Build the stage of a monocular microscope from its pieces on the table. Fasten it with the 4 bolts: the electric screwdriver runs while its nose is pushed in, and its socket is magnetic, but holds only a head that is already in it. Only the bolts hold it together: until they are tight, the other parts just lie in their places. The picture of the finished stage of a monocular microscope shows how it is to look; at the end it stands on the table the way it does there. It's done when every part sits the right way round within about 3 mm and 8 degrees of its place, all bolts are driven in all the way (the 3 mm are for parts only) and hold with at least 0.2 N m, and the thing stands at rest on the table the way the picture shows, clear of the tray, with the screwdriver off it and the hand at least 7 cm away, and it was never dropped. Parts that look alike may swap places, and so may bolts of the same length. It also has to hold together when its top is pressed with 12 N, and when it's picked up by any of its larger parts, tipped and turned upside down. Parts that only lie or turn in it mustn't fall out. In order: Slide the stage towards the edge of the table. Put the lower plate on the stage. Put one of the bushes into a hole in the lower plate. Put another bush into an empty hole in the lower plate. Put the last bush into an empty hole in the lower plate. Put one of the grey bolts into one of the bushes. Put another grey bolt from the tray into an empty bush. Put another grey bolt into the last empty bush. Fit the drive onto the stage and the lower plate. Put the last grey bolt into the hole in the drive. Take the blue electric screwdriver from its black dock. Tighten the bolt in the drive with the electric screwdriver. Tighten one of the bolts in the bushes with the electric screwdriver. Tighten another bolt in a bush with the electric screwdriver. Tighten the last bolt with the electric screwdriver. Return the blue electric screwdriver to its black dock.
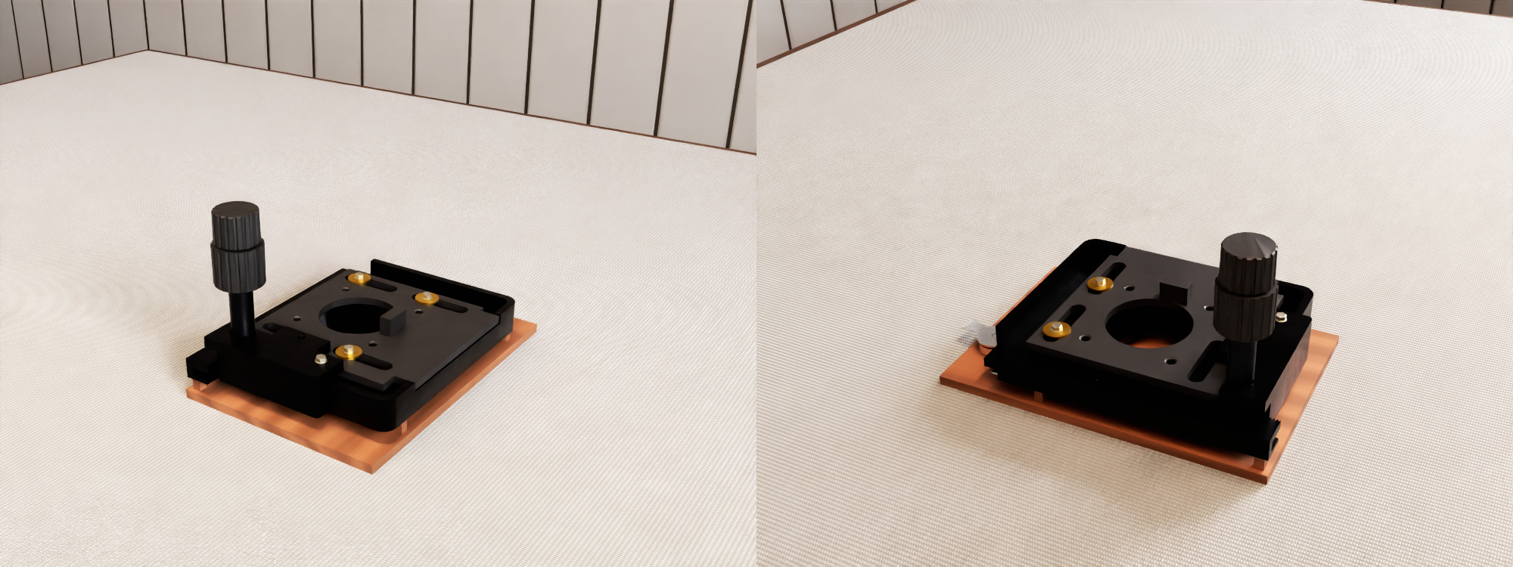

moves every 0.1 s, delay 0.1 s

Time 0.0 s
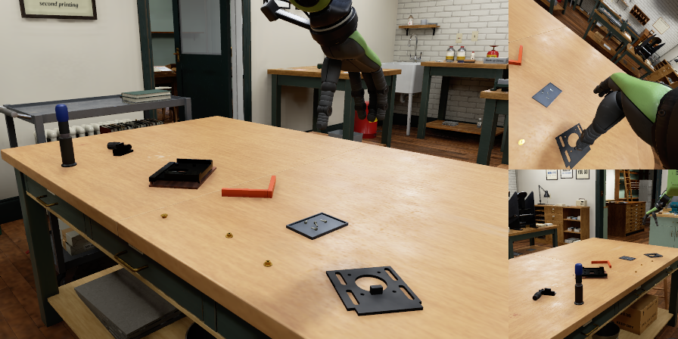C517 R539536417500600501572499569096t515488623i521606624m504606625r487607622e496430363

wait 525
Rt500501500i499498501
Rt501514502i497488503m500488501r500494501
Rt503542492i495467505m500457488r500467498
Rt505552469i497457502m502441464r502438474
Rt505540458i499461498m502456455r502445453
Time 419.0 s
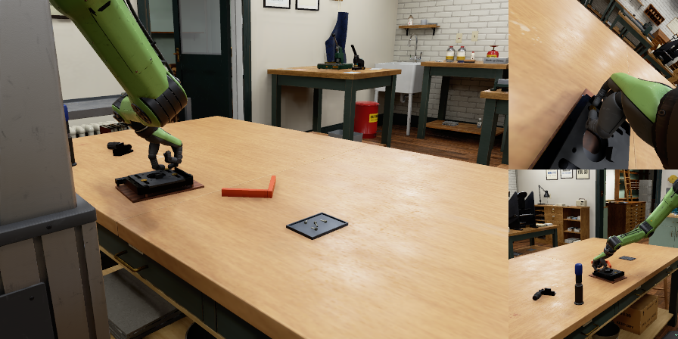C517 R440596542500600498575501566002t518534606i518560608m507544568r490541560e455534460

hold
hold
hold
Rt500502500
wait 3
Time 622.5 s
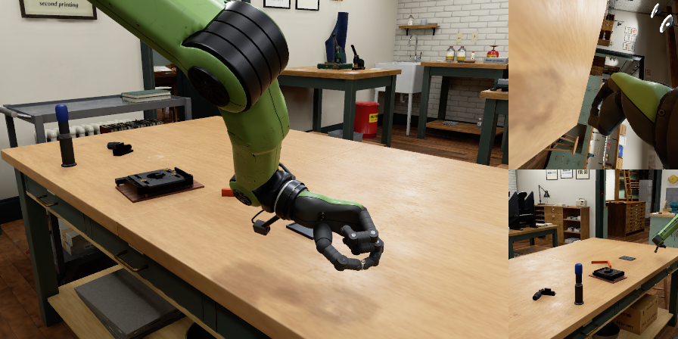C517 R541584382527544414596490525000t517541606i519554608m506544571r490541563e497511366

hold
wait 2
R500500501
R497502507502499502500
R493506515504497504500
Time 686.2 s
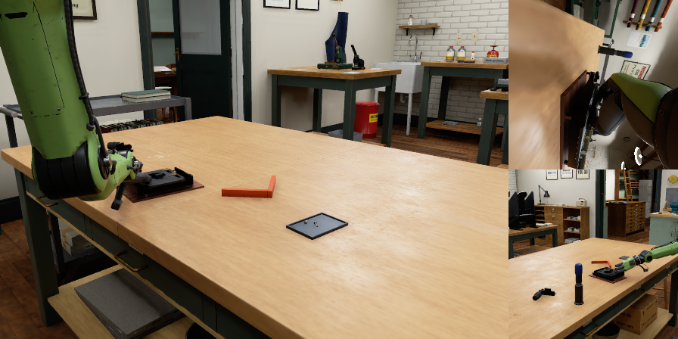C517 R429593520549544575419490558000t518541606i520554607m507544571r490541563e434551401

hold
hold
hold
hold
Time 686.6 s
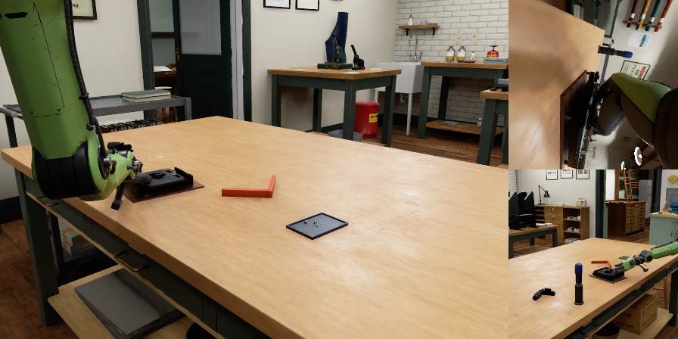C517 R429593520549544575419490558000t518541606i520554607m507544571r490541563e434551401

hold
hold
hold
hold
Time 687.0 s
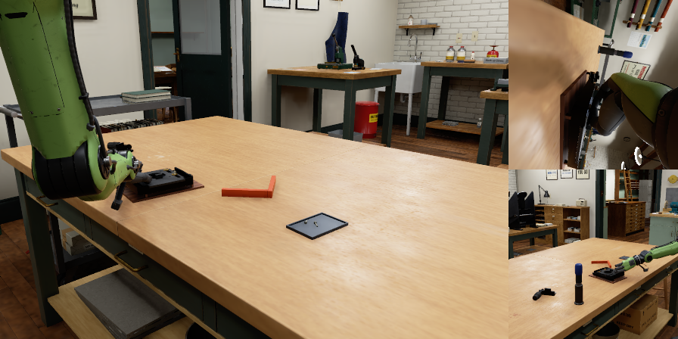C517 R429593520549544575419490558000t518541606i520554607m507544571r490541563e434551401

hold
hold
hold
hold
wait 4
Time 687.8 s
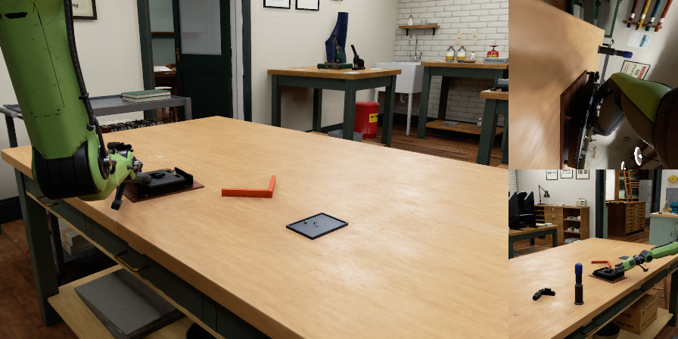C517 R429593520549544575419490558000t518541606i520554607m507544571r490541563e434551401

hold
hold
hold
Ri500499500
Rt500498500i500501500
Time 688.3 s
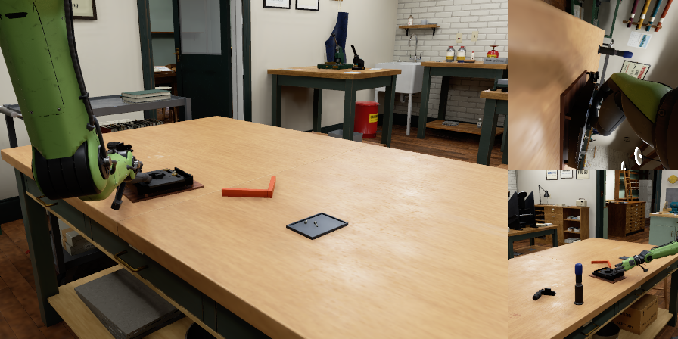C517 R429593520549544575419490558000t518540606i519554608m507544571r490541563e434551401

Ri500502500
hold
Rm500500502r500500502
Ri499501500
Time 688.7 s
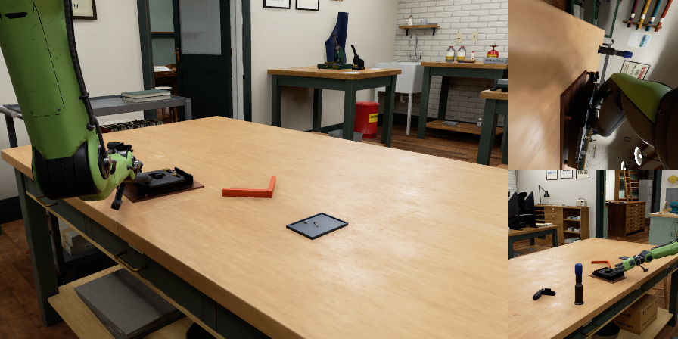C517 R429593520549544575419490558000t518539606i520555608m507544571r490541563e434551401

Rt499499500m500500503r500500502
Rr500500502
hold
hold
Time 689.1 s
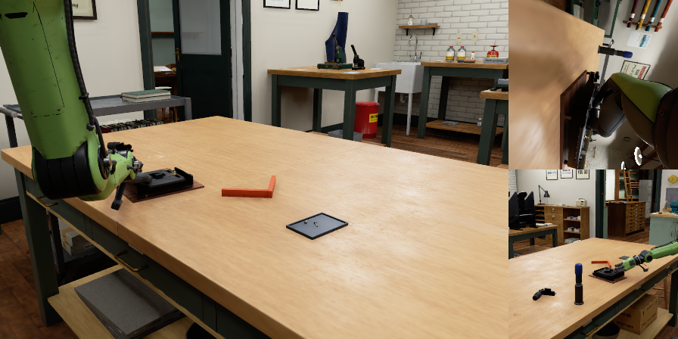C517 R429593520549544575419490558000t517538606i519556608m507544574r490541566e434551401

hold
hold
hold
hold
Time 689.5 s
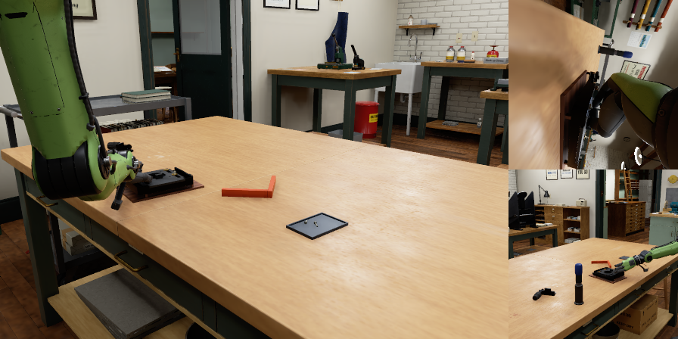C517 R429593520549544575419490558000t517538606i519556608m507544574r490541566e434551401

hold
hold
hold
hold
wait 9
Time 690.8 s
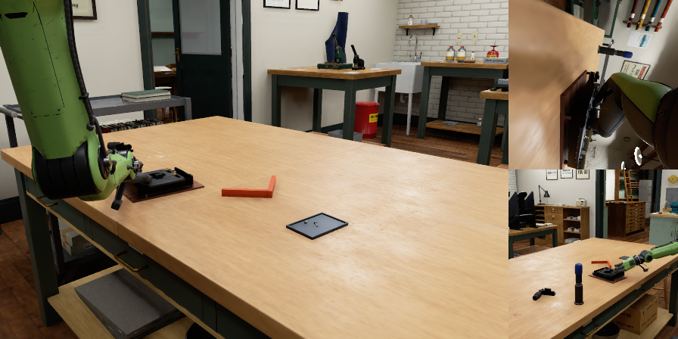C517 R429593520549544575419490558000t517538606i519556608m507544574r490541566e434551401

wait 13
R500499500t500497500i499503500
hold
Ri500502500
hold
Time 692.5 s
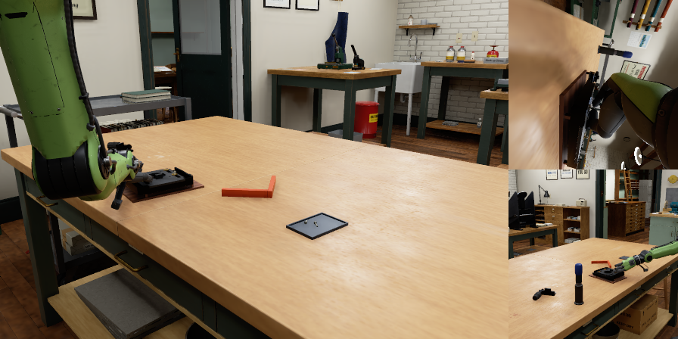C517 R429593520549544575419490558001t517535606i518559608m507544574r490541566e434551401

Rt500496500i499504500
Ri499504500
hold
Ri500501500
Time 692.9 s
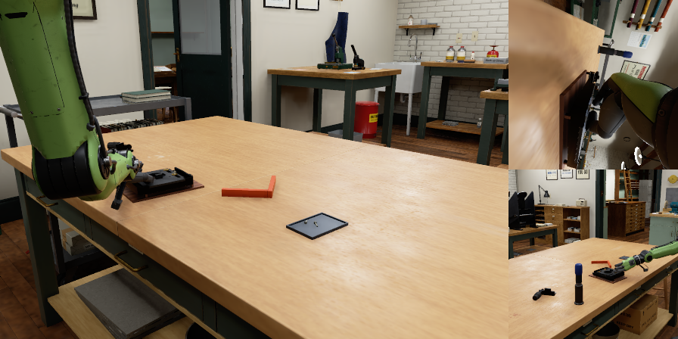C517 R430593520549544575419490558007t517532606i518563608m507544574r490541566e434551401

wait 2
R499499499
R498498498
R498497498
R498495497
R497493496
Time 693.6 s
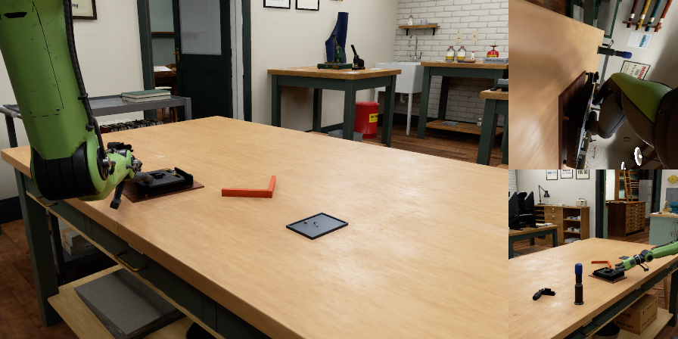C517 R429592520549544575419490558007t517532606i518563608m507544574r490541566e434551400

R498490497500500500500
R499489499
R500493500
hold
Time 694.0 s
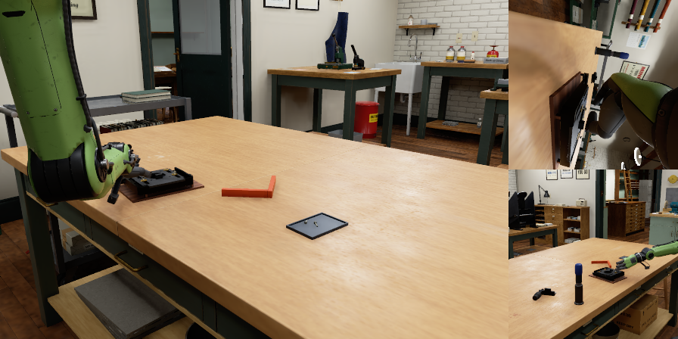C517 R428588519549544576419490558007t517532606i518563608m507544574r490541566e434551398

R500499500
hold
hold
hold
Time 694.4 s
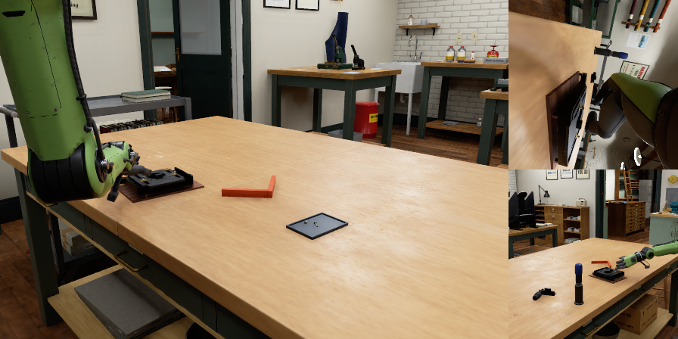C517 R428588519549544576419490558007t517532606i518563608m507544574r490541566e434551398

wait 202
R500498500i500499500
R500492500t501501500m500500499r500500499
R500487500m500500498r500500498
R501488500
R501492500t500501500i500499500m500500498
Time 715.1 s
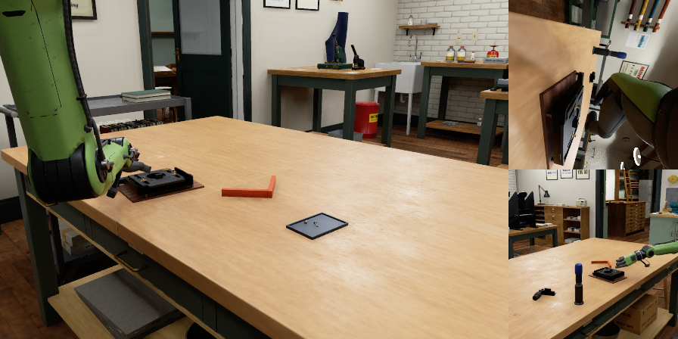C517 R428584519549544576419490558006t518532606i518562608m507544573r490541565e435551397

Rr500500499
hold
hold
Rt500501500i500499500
Rm499500502r500500503
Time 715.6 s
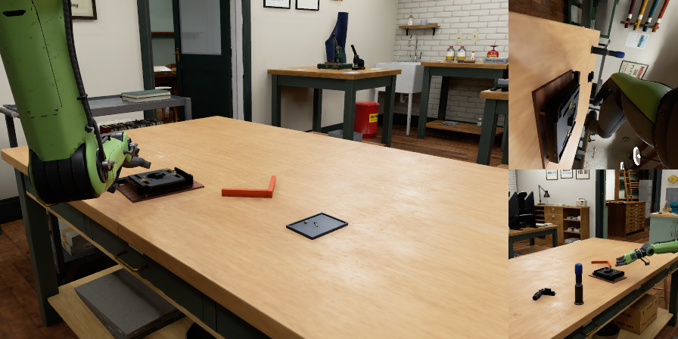C517 R429583519549544576419490558004t518533606i518560608m506544572r490541564e435551397

hold
Rm500500502
Rm500500502
B500500498
R504500499 B499500488
R514500496500501500500 B497500473
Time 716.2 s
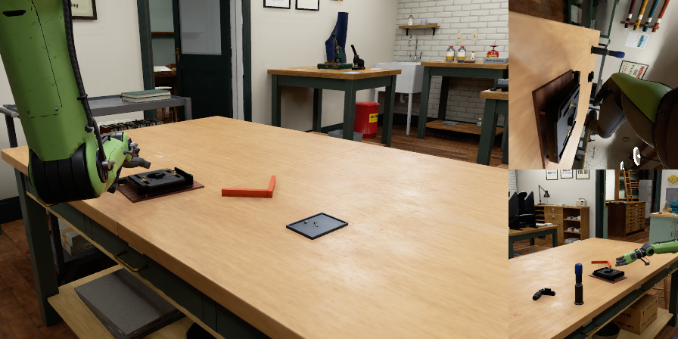C517 R429583518549544575419490558003t518534606i518561608m506543574r490541566e436551396

R527500492499502501500 B496500457
R533499489499502501500 B495500444
R532499489499502501500 B494500434
R526500490499502501500 B494500429
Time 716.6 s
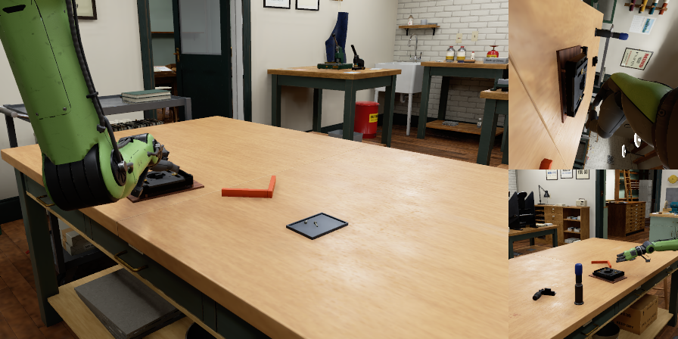C517 R459583505560545566430490570003t518534606i518561608m506543574r490541566e449549382

R518499492499502501500 B494500427
R510499496 B494500430
R502500500 B494500437
R493500506500500499500 B495500448
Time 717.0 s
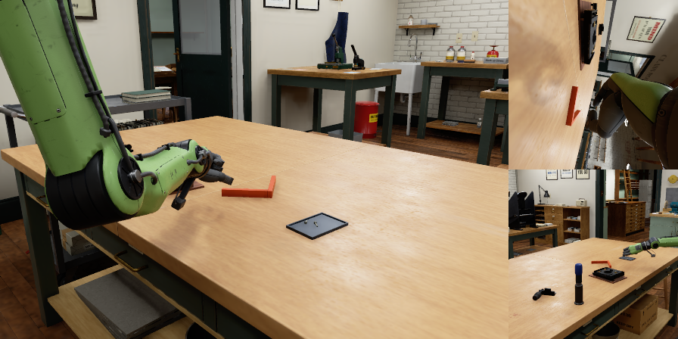C517 R492583480573547550448490585003t518534606i518561608m506543574r490541566e455548364

R485500512501499499500 B496500461
R480500518501498498500 B497500476
R475500522501498498500 B499500490
R474500523500498498500
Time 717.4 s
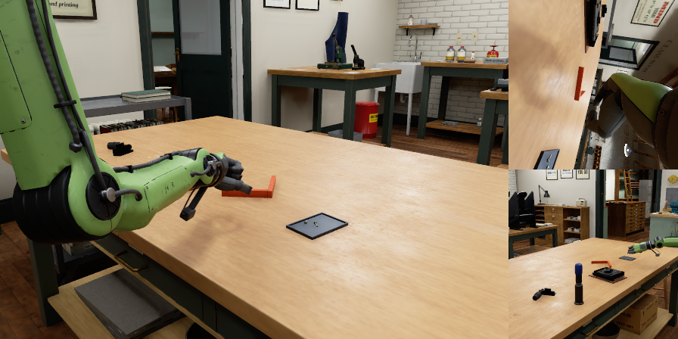C517 R496583473577545545455490589003t518534606i518561608m506543574r490541566e447550363

R478500518500498499500
R486500511
R493500504
R497500501
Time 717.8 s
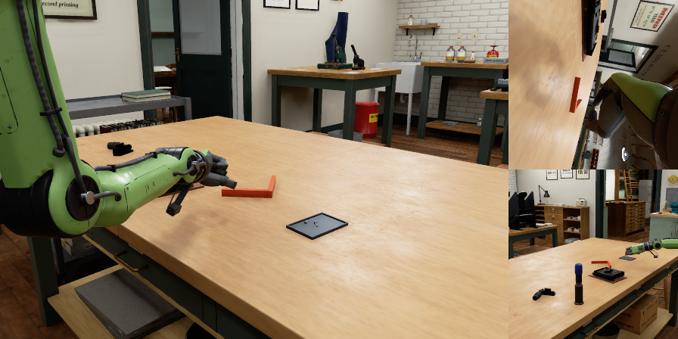C517 R488583480577544547452491587003t518534606i518561608m506543574r490541566e441551368

hold
hold
hold
hold
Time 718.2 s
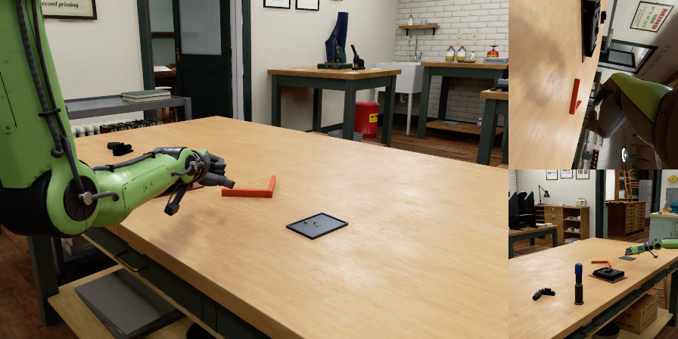C517 R488583480577544547452490587003t518534606i518561608m506543574r490541566e441551368

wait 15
R503501500500501502500
R508502500499503505500
R515504499498505509500
R521505497497508513500
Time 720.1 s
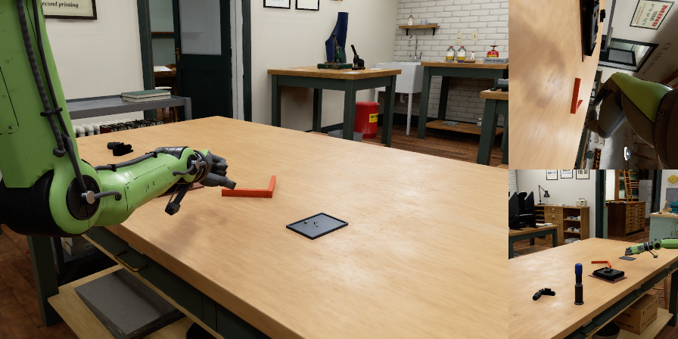C517 R490584480576548544455489589003t518534606i518561608m506543574r490541566e444551369

R524506496497510515500
R524506495497511515500
R523507495497511514500
R522507494498512514500
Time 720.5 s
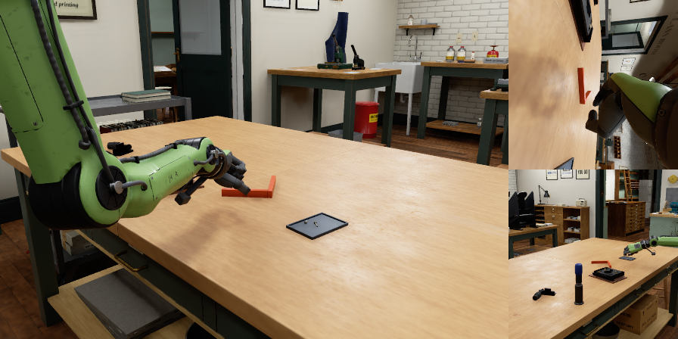C517 R500587478569566532471485594003t518534606i518561608m506543574r490541566e452549372

R521506495498513514500
R520505495498513513500
R519503495499513512500
R517503495500514512500
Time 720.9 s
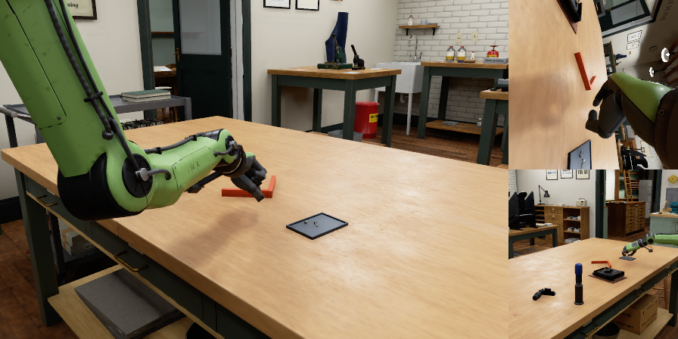C517 R508590475559579518492484598003t518534606i518561608m506543574r490541566e459547375

R517502495500514512500
R516503495500514512500
R515502495501514511500
R514502496501515511500
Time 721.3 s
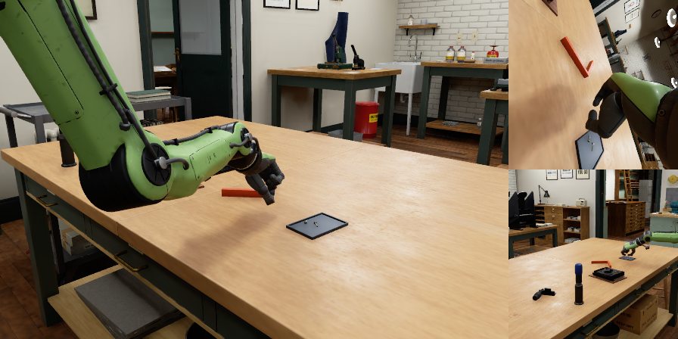C517 R515592472546589507515484598003t518534606i518561608m506543574r490541566e464545377

R513501496501515511500
R512501496502515511500
R511501496502515510500
R510500496502515510500
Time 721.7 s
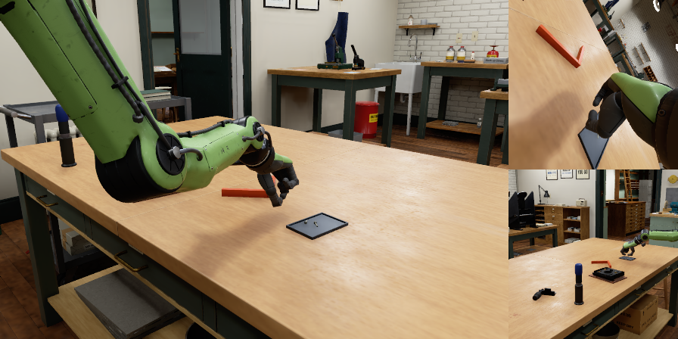C517 R520593470530595500542487590003t518534606i518561608m506543574r490541566e467543381

R510500497503515510500
R510501497503515509500
R510502497503516509500
R509501497504516509500
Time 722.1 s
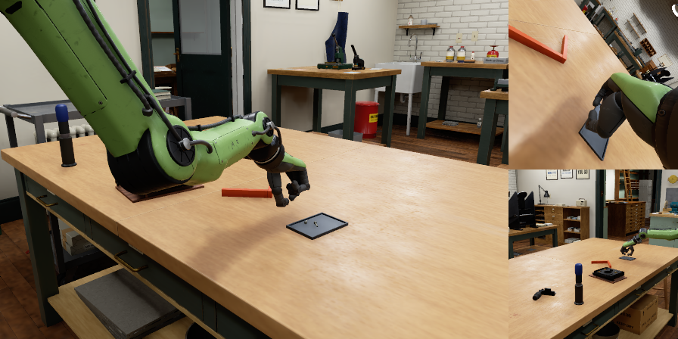C517 R523594469518598499560490579003t518534606i518561608m506543574r490541566e470541383

R508502496504516508500
R508504495503516508500
R508504495503516508500
R508505495504516507500
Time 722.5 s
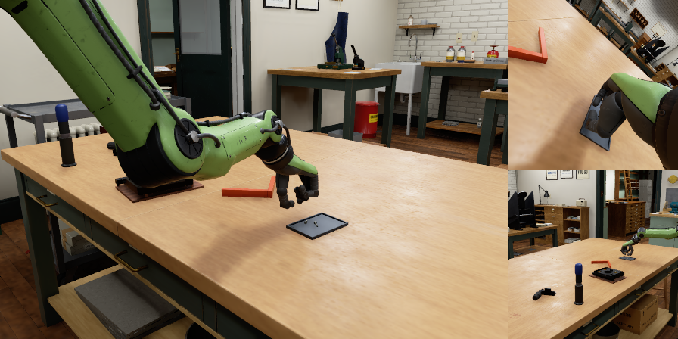C517 R526596467505600501578495562003t518534606i518561608m506543574r490541566e472540385

R508506493504516507500
R508507492504517507500
R508507492503515506500
R506506493503512504500
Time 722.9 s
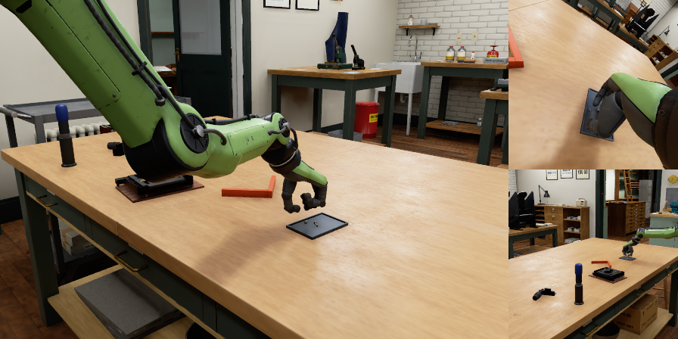C517 R530599464495600508592502539003t518534606i518561608m506543574r490541566e474538386

R504504495502508503500
R503503496501505502500
R502501498500503501500
hold
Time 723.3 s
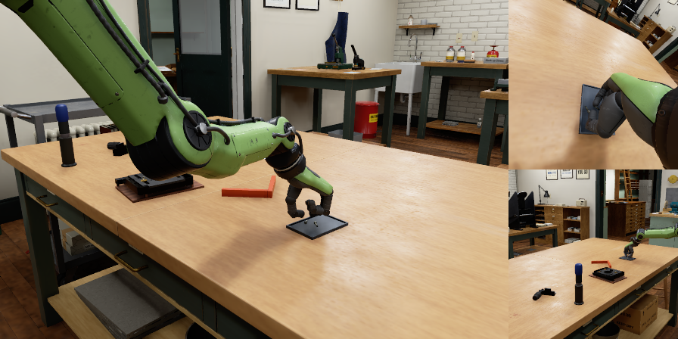C517 R531600463492599510595504531003t518534606i518561608m506543574r490541566e475538386

hold
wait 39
Rt500496500i500504500
R499502501502501500500
R499504502503502501500
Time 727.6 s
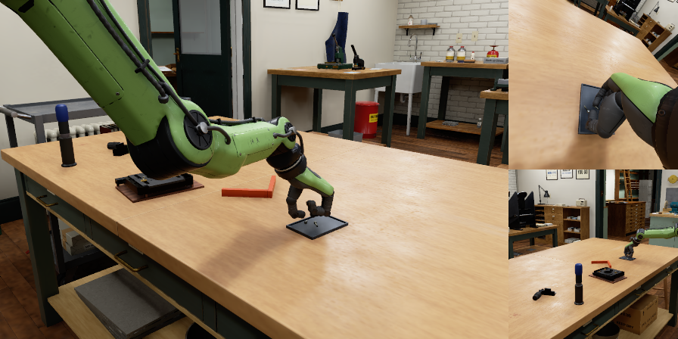C517 R531600463492599511595504530007t518531606i518563608m506543574r490541566e475538386

R499505502
R500504503
R500504502
R500504502501499500500
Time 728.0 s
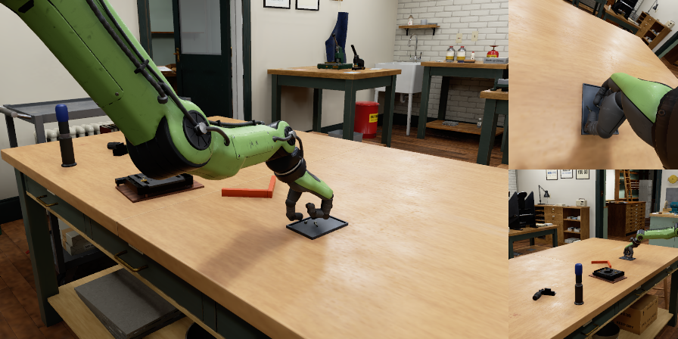C517 R531603464491599513596505529009t518530606i518564608m506543574r490541566e474538387

R499504503
R499504503
R499503502
R500502500
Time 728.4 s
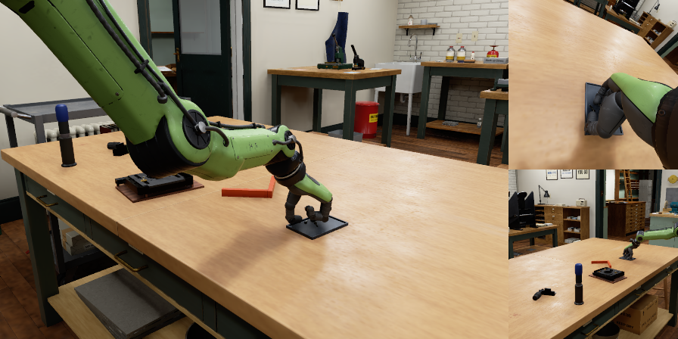C517 R530604465491599514595505530009t518530606i518564608m506543574r490541566e474538388

R500501499500500500500
R500501499
R500501500
R500502500
